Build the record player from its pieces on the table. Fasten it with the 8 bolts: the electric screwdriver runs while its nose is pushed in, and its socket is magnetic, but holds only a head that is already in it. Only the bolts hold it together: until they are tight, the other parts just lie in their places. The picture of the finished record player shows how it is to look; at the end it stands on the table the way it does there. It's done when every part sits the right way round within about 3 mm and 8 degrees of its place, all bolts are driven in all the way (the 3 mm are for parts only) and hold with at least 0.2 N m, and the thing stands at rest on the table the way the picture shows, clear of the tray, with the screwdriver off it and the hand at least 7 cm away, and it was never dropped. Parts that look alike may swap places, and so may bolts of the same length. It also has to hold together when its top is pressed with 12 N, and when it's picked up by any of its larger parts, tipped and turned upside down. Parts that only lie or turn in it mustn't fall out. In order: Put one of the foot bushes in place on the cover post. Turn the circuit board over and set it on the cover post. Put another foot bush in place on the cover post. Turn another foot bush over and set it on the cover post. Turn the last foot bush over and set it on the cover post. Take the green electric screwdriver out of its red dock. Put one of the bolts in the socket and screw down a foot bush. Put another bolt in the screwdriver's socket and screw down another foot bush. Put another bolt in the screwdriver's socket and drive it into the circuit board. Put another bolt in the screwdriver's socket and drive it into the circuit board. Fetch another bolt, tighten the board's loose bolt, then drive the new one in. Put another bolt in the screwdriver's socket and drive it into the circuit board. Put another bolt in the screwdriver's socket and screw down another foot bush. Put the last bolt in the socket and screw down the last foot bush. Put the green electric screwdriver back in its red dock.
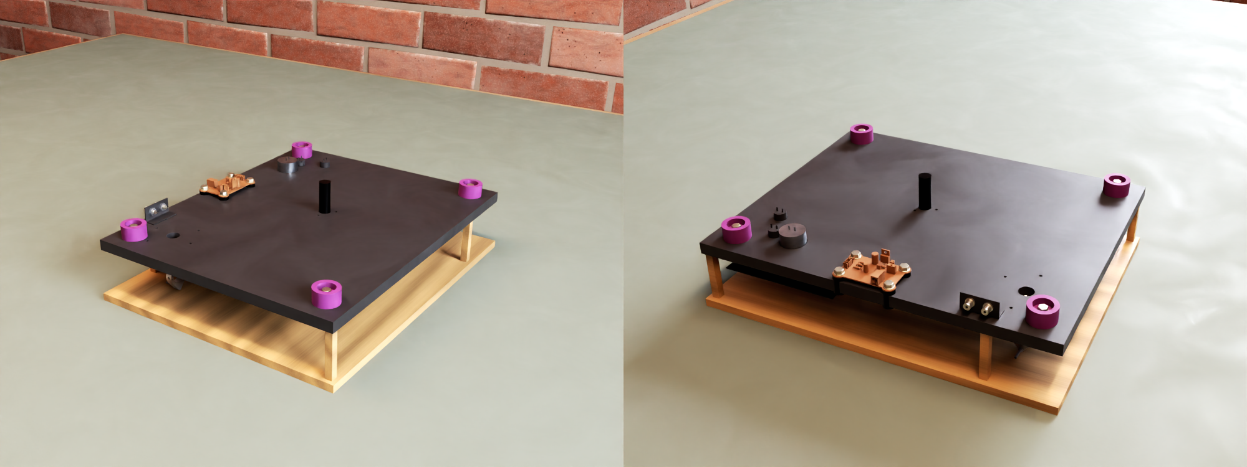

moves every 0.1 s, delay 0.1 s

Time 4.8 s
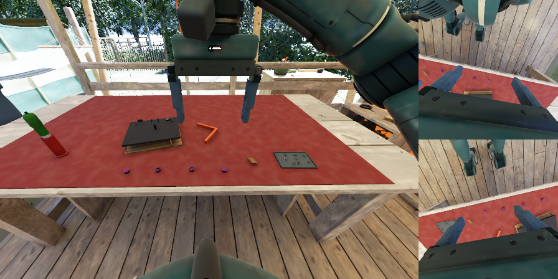C537 R502534309500600500400500499110e570512304 L435518280500600500400500499110e386489229 E499537

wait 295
R500498500 L500498500
R500492500e500492500 L500492500e500492500
R500483500e500483500 L500483500e500482500
R500476500e500475500 L500476500e499475500
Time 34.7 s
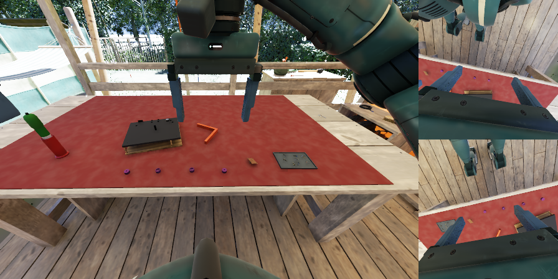C537 R502533309500600500400500499110e570511304 L435518280500600500400500499110e387489229 E499537

R500473500e500472500 L500474500e499472500
R500473500e500472501 L500473500e499471500
R500476500e501475501 L500475500e498473500
R500481500e501480502 L500480500e497477500
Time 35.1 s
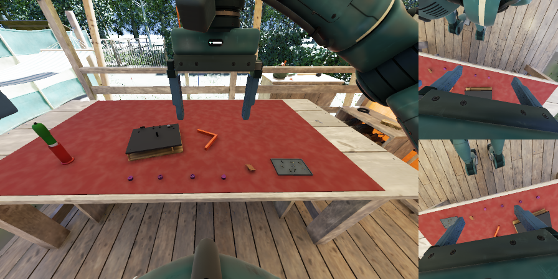C537 R502532309500600500400500499110e569510304 L435516280500600500400500499110e387488229 E499537

R500489500 L500489500
hold
hold
hold
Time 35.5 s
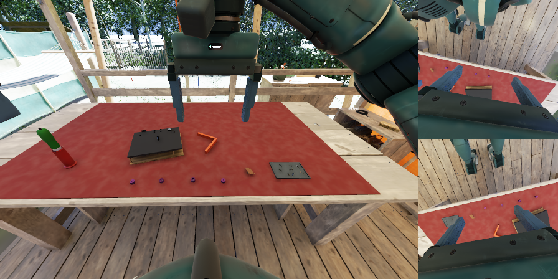C537 R502533309500600500400500499110e570511304 L435517280500600500400500499110e387488229 E499537

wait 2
E500505
E501522
E503543
E504554
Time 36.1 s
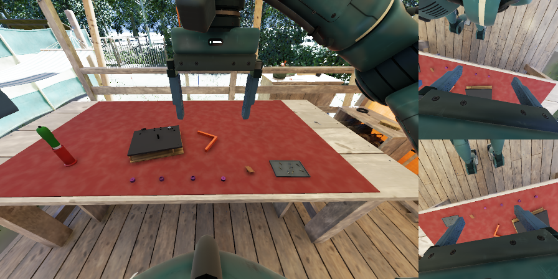C540 R502532309500600500400500500110e570510304 L435516281500600500400500499110e387487229 E499540

E503544
hold
hold
hold
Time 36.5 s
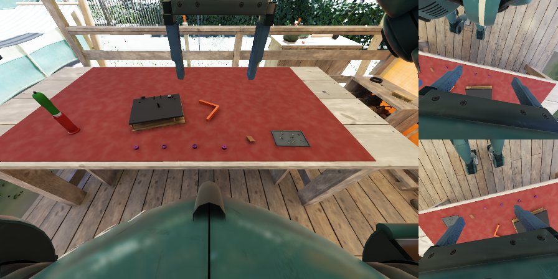C550 R503528311500600500400500501110e571506305 L436513283500600500400500500110e387484233 E500550

hold
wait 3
B502501500
B508505500
B518512500
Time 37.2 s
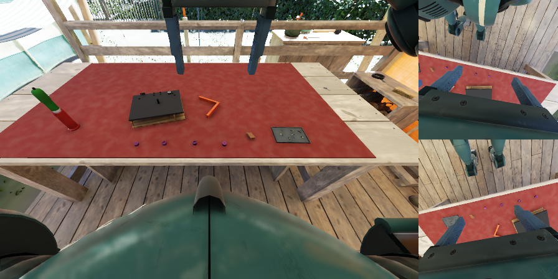C550 R503528311500600500400500501110e570506306 L436512283500600500400500500110e386484234 E500550

B529518501
B537524501
B544529501
B550532500
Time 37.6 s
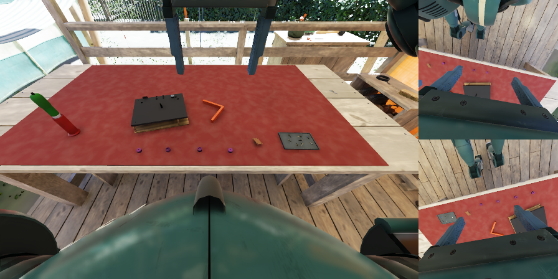C550 R503528311500600500400500501110e569506308 L436512283500600500400500500110e385484235 E500550

B554534501
B555535501
B555536501
B552534501
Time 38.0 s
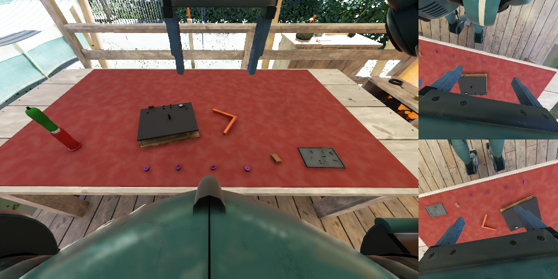C550 R503528311500600500400500501110e569506308 L436512283500600500400500500110e385484235 E500550

B548531501
B542526500
B535522500
B526517500
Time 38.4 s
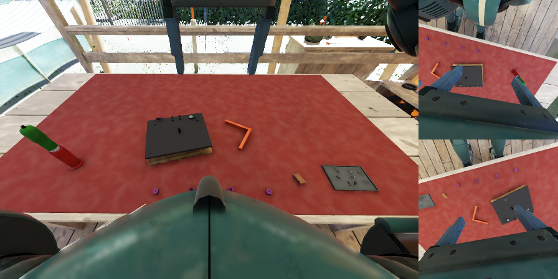C550 R503528311500600500400500501110e570506307 L436513283500600500400500500110e386484234 E500550

B516510501
hold
hold
hold
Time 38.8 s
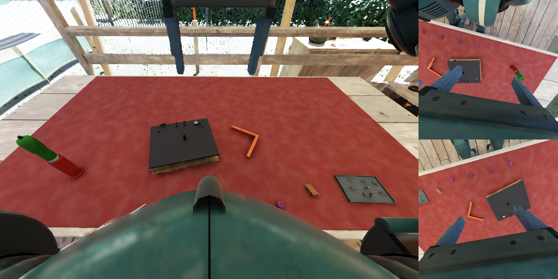C550 R503528311500600500400500501110e571506305 L436513283500600500400500500110e387484232 E500550

hold
hold
hold
hold
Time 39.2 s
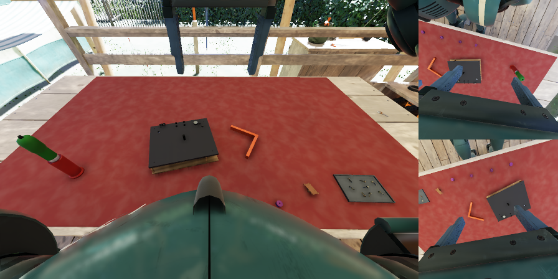C550 R503528311500600500400500501110e571506305 L436512283500600500400500500110e387484233 E500550

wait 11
L499500500500499500500
L497500500501497499500
L493500501501494498500
L489500501501491497500
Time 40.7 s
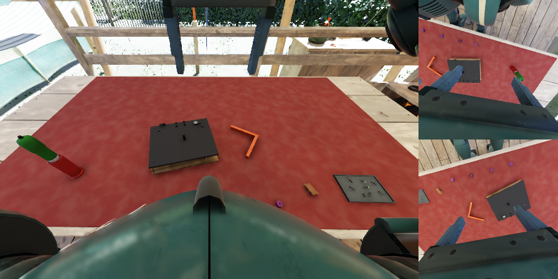C550 R503528311500600500400500501110e571506305 L434512284502600501400502496110e386485232 E500550

L486501502502489497500e494508490
L484502502502486496500
L481502502502484495500e490514488
L478504502502481493500
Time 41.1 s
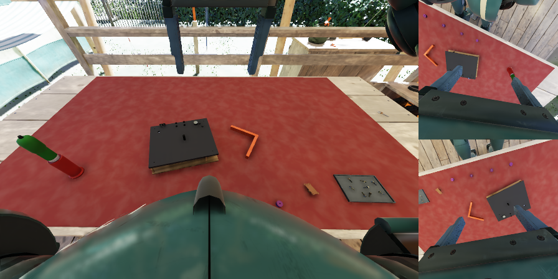C550 R503528311500600500400500501110e571506305 L428513284507600504403508476110e382490228 E500550

L477506502502480492500e487520487
L476508503501478492500
L476510503500477491500e487524489
L475514504499477490500
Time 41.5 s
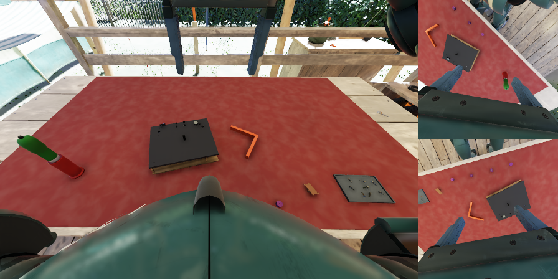C550 R503528311500600500400500501110e571506305 L418517286518598510417521447110e376500223 E500550

L476517505498477489500e486531494
L479519507496477488500
L483521509495477488500
L487524511493479489500e488533507
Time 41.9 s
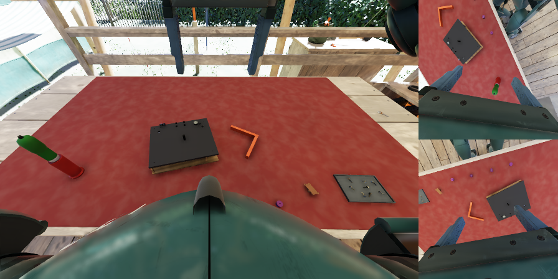C550 R503528311500600500400500501110e571506305 L409524289531594513445530422110e370513222 E500550

L491526513492480489500e488534513
L495526516491481489500e490533517
L501526518490482491500e492529520
L506526520489484493500e494527525
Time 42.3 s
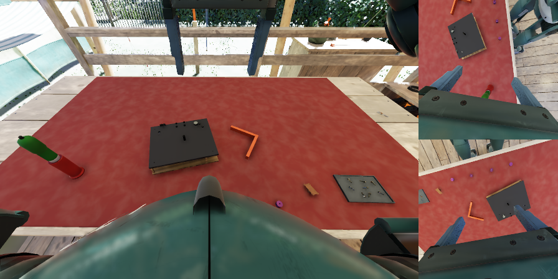C550 R503529311500600500400500501110e571506305 L407536295543590512474525407110e366527228 E500550

L511524521489486495500e496523529
L514522521488486497500
L518520522488487499500e500514533
L520518521489488501500e502507532
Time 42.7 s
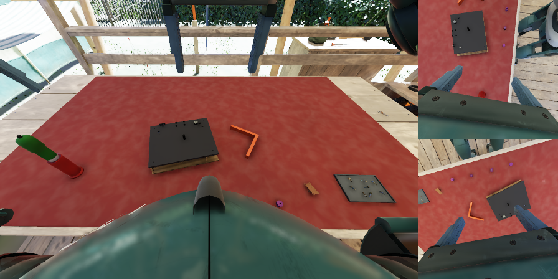C550 R503528311500600500400500501110e571506305 L412545304545589505495508401110e365536242 E500550

Re500500500 L522516520490489503500e504502531
L522513519491489505500e505498531
L523509520491488508500e508493536
Re499500500 L522507518492489510500e509487532
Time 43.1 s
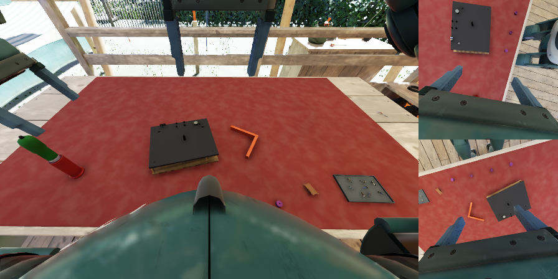C550 R503530311500600500400500501110e571507305 L422552313539592499511495401110e368537255 E500550

L517510514494489510500e509487525
L514506513496489511500e509485523
L512504512497490511500e510483521
L510504510498490511500e509483517
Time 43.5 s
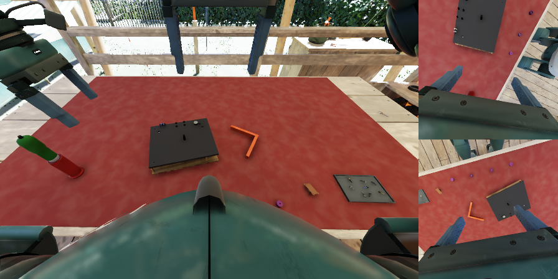C550 R503528311500600500400500501110e571506305 L428554318524597497527490404110e371529266 E500550

L507502509499490510500e509484515
L505501508499491510500e509483512
L503501507500492509500
L501500506501493508500e507486507
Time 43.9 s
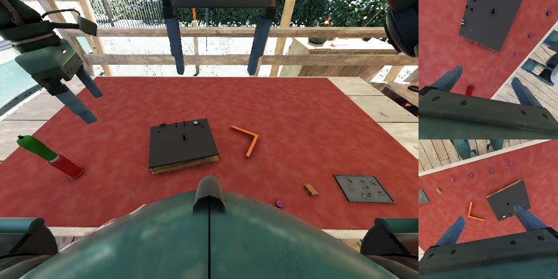C550 R503528311500600500400500501110e570506305 L430554322510599498541494409110e375522271 E500550

L501499505501494507500
L501499503501495506500e505489504
L500500503501496504500
L499500502501498502500
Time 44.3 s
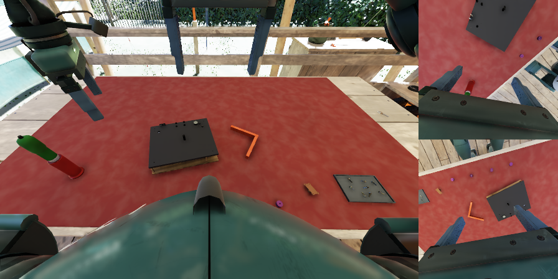C550 R503528311500600500400500501110e570506305 L431554324501600500548499413110e377518273 E500550

L499500500500499501500
hold
L501500500
hold
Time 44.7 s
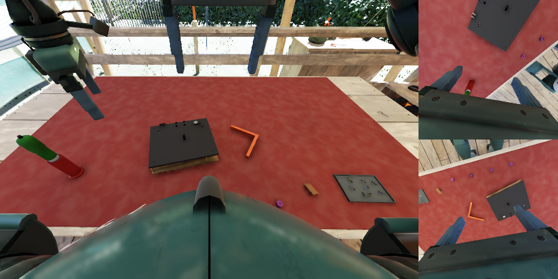C550 R503528311500600500400500501110e570506305 L430554324500600500549500413110e378518273 E500550

hold
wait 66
R503502500500500500496e505498499 L503501499500500500497
R509506501e513496496 L510504495
R518512503500500500489e524496492 L520507491500500500491
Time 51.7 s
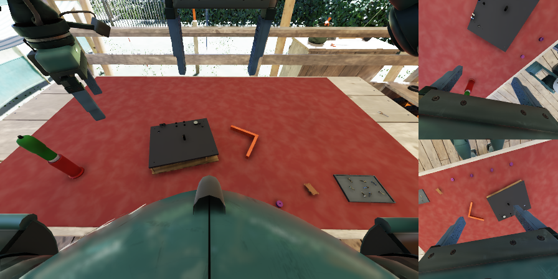C550 R505530311500600500400500501106e573506304 L432555323501600500549500413107e378518274 E500550

R527519505e533497489 L530511487
R533524506500500500489e539497485 L538514486500500500493
R538528506e542502483 L542517484
R540531506500500500489 L544520482500500500493
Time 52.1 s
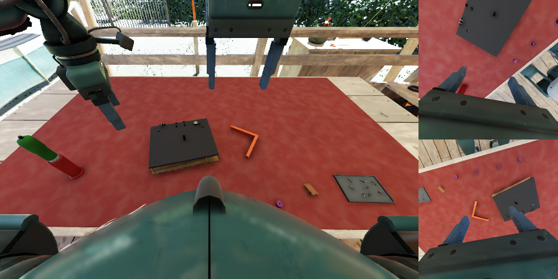C550 R518539314500600500400500501086e589505299 L447561317500600500549500413093e382516280 E500550

R539532506 L545521481e521493523
R538534506500500500490 L544521482500500499492
R538535504e535523484 L542522482
R538536504500500500490 L541524482500500500493
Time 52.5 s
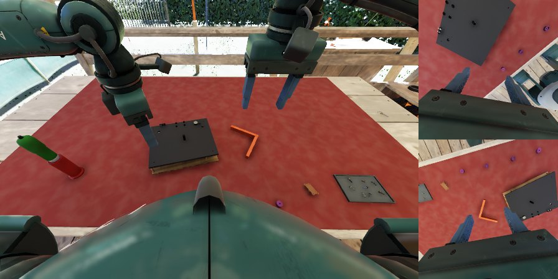C550 R535554316500600500400500501068e604515293 L466570309500600500549500413078e393514290 E500550

R537536504 L541524484
R536537504500500500490 L541524484500500499493
R535537505 L542525483e541501524
R534538505500500499492 L542525481500500500494
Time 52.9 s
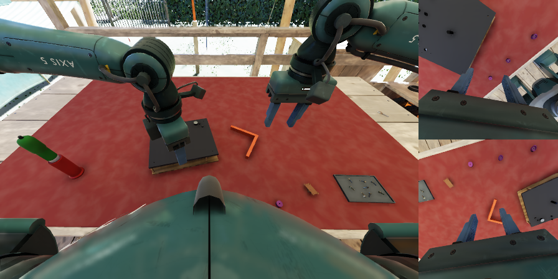C550 R550570318499600500400499501049e617526284 L484581302500600500549500413064e409514302 E500550

R534539506 L542525482
R532538504500503500496e517514477 L541525483500500499493
R530534500500509500500 L539527483
R528528492500517500504 L538529483500500499494
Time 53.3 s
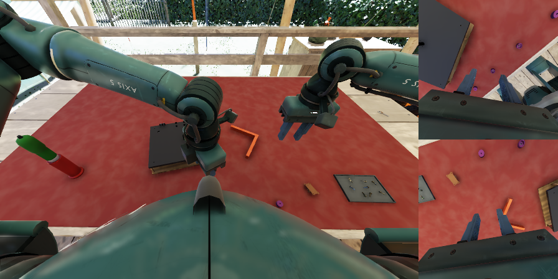C550 R564585319500600500400500506038e624532274 L501591294500600500550500413051e430517310 E500550

R525521483500527500500 L538531485
R523517477500535500504 L538532485500500500494
R523517474500538500500 L537532484
R523518474500538500504 L532530486501501499497
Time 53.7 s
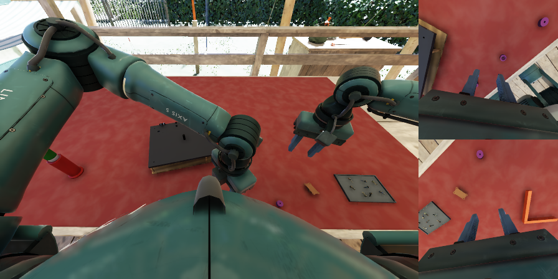C550 R574593310499600500414499551046e631536260 L517605287500600500549500413039e450525312 E500550

R523519474500538499500 L523526489
R521521474500538500504 L514522494500500500500e520511498
R521524474500538500500 L506519498
R518526477500533500500 L502513500
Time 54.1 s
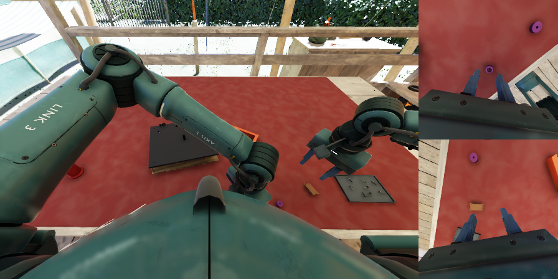C550 R583604299500600500454500589054e634539244 L524616284500600500549500413036e460532311 E500550

R514526482499525500500 L500507500
R509522488500516500500
R505519494500508500500
R502513498500503500505
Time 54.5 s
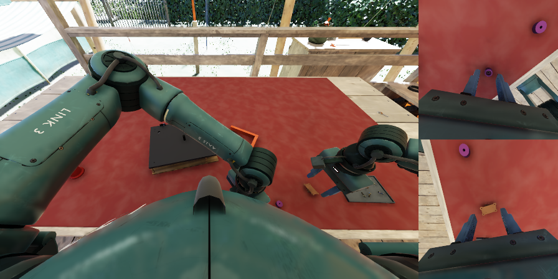C550 R588613293500600500479500598054e635539238 L524617284500600500549500413036e461533311 E500550

hold
R500501500
R499500500500500500497
hold
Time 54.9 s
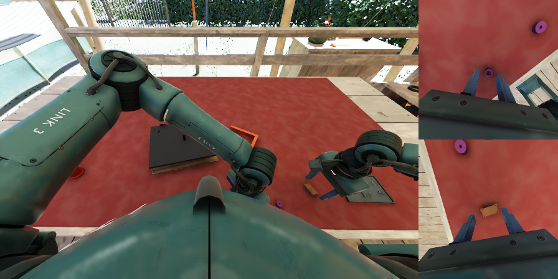C550 R588615293500600500480500598056e635539238 L524617284500600500549500413036e460533311 E500550

R500500500
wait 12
L500502500
L500506500
L501510500
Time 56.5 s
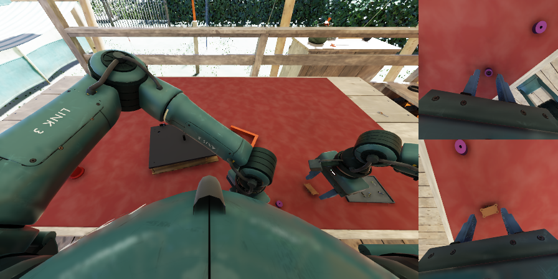C550 R588615293500600500480500598056e635539238 L524618284500600500549500413036e461534311 E500550

L501510499
L500508499
hold
L500502500
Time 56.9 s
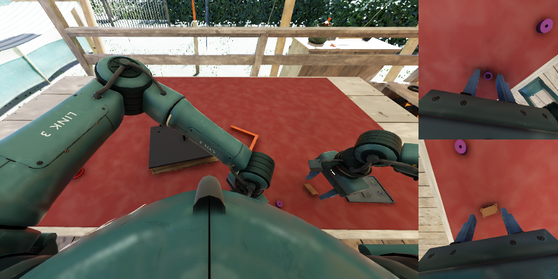C550 R588615293500600500480500598056e635539238 L524622284500600500549500413036e461536311 E500550

L500500500500500499464
L500500500
L500500500500500500500
hold
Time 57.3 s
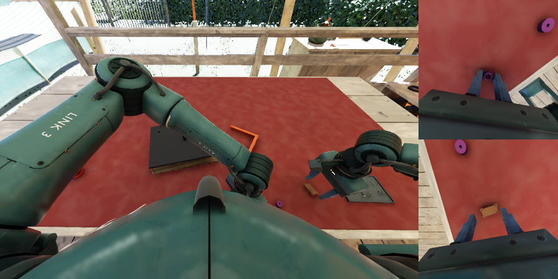C550 R588615293500600500480500598056e635539238 L524622284501600500549500413018e461536311 E500550

hold
hold
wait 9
L500496500
L498488501
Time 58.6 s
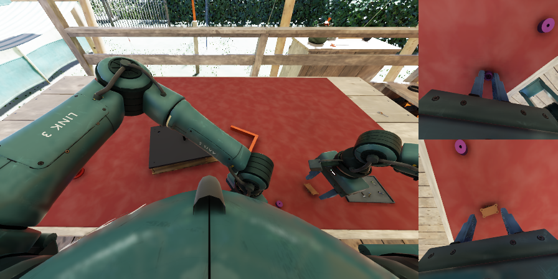C550 R588615293500600500480500598056e635539238 L524621284500600500549500413018e461535311 E500550

L492481504
L482477508
L471476512
L462477516
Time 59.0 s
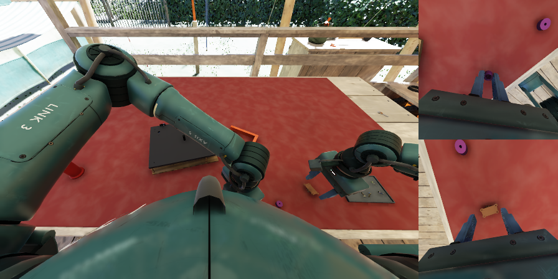C550 R588615293500600500480500598056e635539238 L517612287501600500549500413018e452529312 E500550

L457480519
L454482520
L453485519
L452487519
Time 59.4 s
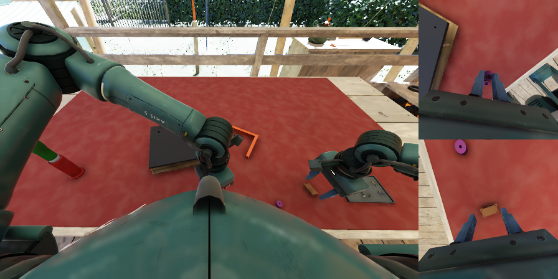C550 R588615293500600500480500598056e635539238 L498604295501600500549500413018e429523311 E500550

L452488520e447489482
L451489520
L452489520
L452491520
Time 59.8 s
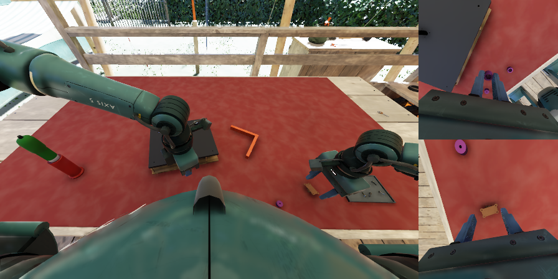C550 R588614293500600500480500598056e635539238 L477599304501600500549500413018e406519302 E500550

L452494520
L451496520e460502469
L456500518
L465503516
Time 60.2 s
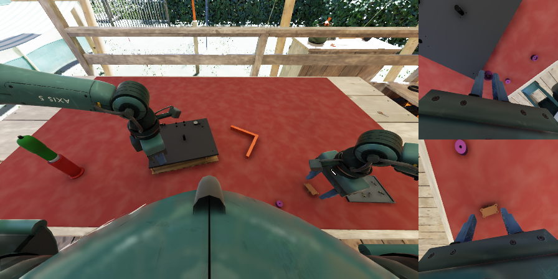C550 R588615293500600500480500598056e635539238 L458597312501600500549500413018e389521289 E500550

L477508511
L489512505
L496511502
L499506501
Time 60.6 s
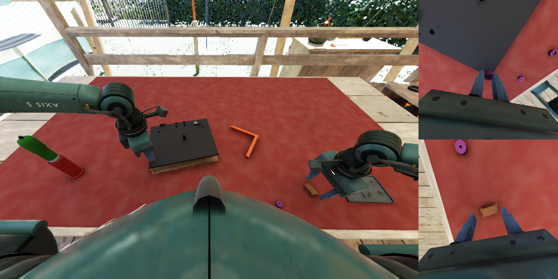C550 R588615293500600500480500598056e635539238 L451601315500600500549500413018e385524286 E500550

hold
hold
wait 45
L500506499
L499512498
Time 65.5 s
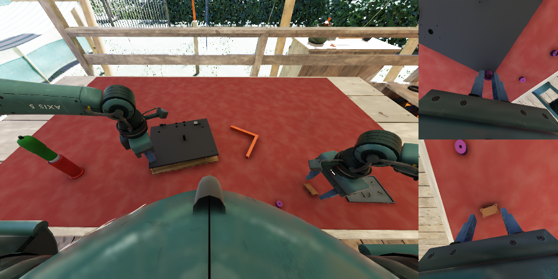C550 R588615293500600500480500598056e635539238 L451602315500600500549500413018e385525286 E500550

L499515498
L500513499
L501510499
L500507500
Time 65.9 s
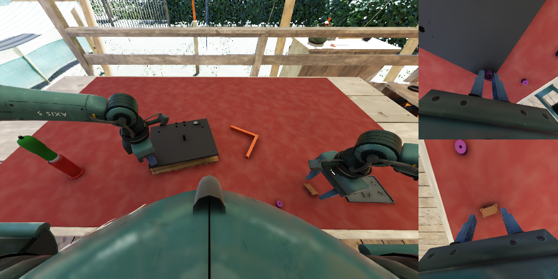C550 R588615293500600500480500598056e635539238 L451608315500600500549500413018e385527287 E500550

hold
L500501500
hold
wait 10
L500501500500500500515
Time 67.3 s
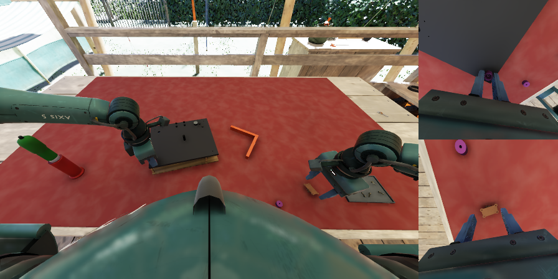C550 R588615293500600500480500598056e635539238 L451609315500600500549500413018e385527287 E500550

R500503501 L500501500500500500511
R501508502500499500500 L500500500
R501511502 L500495500
R501511502 L500489500e500492498
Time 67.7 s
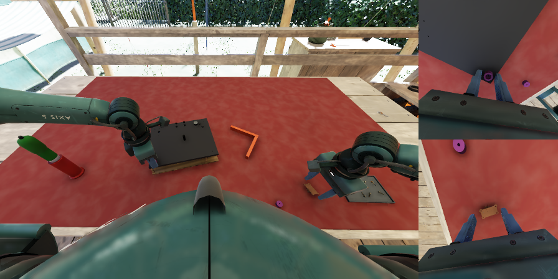C550 R588618294500600500479500598056e635540239 L451608314500600500549500413029e385527287 E500550

R500510501 L500486500
R500510500 L501487500
R500507500 L501491500
R500503500 L500496500
